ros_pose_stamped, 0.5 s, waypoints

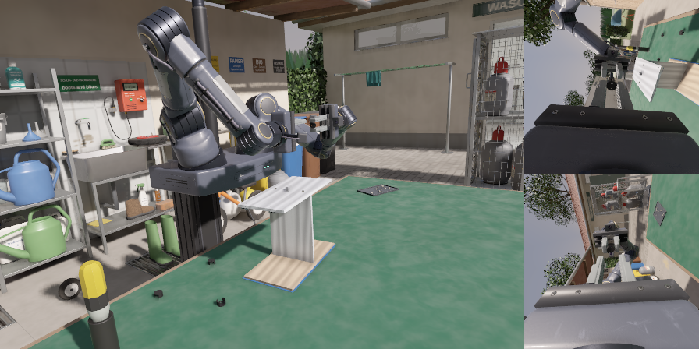R 401 -45 335, -1 100 -1, -1 -1 -100, 27. L 403 29 336, 1 -100 0, 0 0 -100, 19. Base. Camera 929 -908 436, -61 76 -23, 79 61 -7
right_pose: {position: {x: 0.4008, y: -0.0455, z: 0.3350}, orientation: {x: -0.709, y: -0.001, z: 0.007, w: 0.705}}
right_gripper: {position: 0.0269}
left_pose: {position: {x: 0.4030, y: 0.0289, z: 0.3360}, orientation: {x: -0.002, y: 0.708, z: -0.706, w: 0.004}}
left_gripper: {position: 0.0190}
base: {forward: 0.0000, left: 0.0000, turn_left: 0.000}

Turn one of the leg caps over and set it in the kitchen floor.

right_pose: {position: {x: 0.4021, y: -0.0248, z: 0.3354}, orientation: {x: -0.710, y: -0.001, z: 0.005, w: 0.704}}
left_pose: {position: {x: 0.4026, y: 0.0157, z: 0.3350}, orientation: {x: -0.003, y: 0.709, z: -0.705, w: 0.003}}
left_gripper: {position: 0.0000}
base: {forward: 0.0000, left: 0.0004, turn_left: 0.000}
